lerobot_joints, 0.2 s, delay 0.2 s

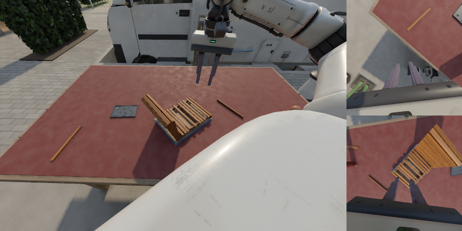R joints 113 73 -94 104 -79 105 -94, 406 -389 260, 0 0 -100, 79 61 0, 37. L joints 130 58 -119 104 -69 92 52, 431 314 257, -1 0 -100, 20 -98 -1, 32. Torso joints 332. Base. Head -35 50. Camera 133 -44 537, 53 -37 -77, -57 -82 0
{"right_j1.pos": 112.6, "right_j2.pos": 72.6, "right_j3.pos": -94.5, "right_j4.pos": 104.5, "right_j5.pos": -78.8, "right_j6.pos": 104.7, "right_j7.pos": -94.4, "right_grip.pos": 29, "left_j1.pos": 129.6, "left_j2.pos": 58.2, "left_j3.pos": -118.6, "left_j4.pos": 104.2, "left_j5.pos": -69.4, "left_j6.pos": 91.6, "left_j7.pos": 52.4, "left_grip.pos": 25, "t1.pos": 332.3, "forward.pos": 0.0, "left.pos": 0.0, "turn_left.pos": 0.0, "pan.pos": -34.9, "tilt.pos": 49.9}

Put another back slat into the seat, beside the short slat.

{"right_j1.pos": 112.4, "right_j2.pos": 71.9, "right_j3.pos": -94.5, "right_j4.pos": 104.2, "right_j5.pos": -78.8, "right_j6.pos": 104.6, "right_j7.pos": -94.0, "right_grip.pos": 29, "left_j1.pos": 130.0, "left_j2.pos": 59.4, "left_j3.pos": -118.7, "left_j4.pos": 105.0, "left_j5.pos": -69.8, "left_j6.pos": 91.6, "left_j7.pos": 52.8, "left_grip.pos": 25, "t1.pos": 332.3, "forward.pos": 0.0, "left.pos": 0.1, "turn_left.pos": -14.1, "pan.pos": -34.9, "tilt.pos": 50.0}
